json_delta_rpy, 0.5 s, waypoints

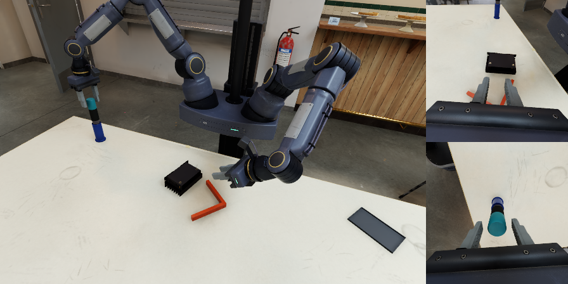R 330 -551 956, 0 2 -100, 99 -10 0, 56. L 507 95 924, -24 -78 -58, -95 30 0, 30. Base. Camera 1037 223 1420, -78 -24 -57, -33 94 6

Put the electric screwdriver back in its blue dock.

{"right": {"position": {"x": 0.5, "y": 0.8, "z": 32.5}, "rotation": {"roll": 0.4, "pitch": 0.3, "yaw": 0.0}}, "left": {"position": {"x": 0.0, "y": 0.5, "z": 0.0}, "rotation": {"roll": -0.1, "pitch": -0.2, "yaw": 0.4}}, "base": {"forward": 0.0, "left": 0.1, "turn_left": 0.0}}
